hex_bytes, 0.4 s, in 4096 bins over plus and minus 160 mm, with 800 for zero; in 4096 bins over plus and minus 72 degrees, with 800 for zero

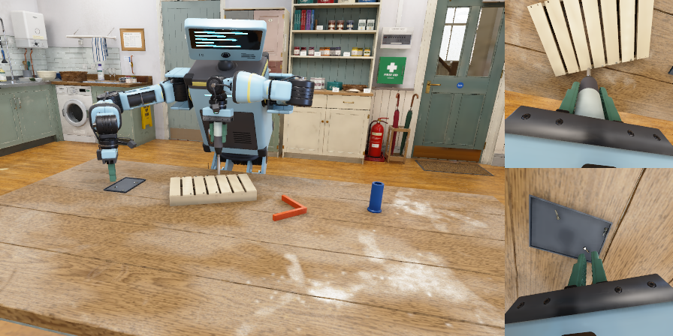R -530 443 1220, 0 100 0, 29 0 -96, 11. L -128 299 1293, 0 100 0, -97 -1 23, 35. Base. Camera 491, 1 31 95, 100 -2 0

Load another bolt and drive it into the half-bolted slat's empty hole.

7D181C7BB80080163DE5F82D820801800800800C4F800800800
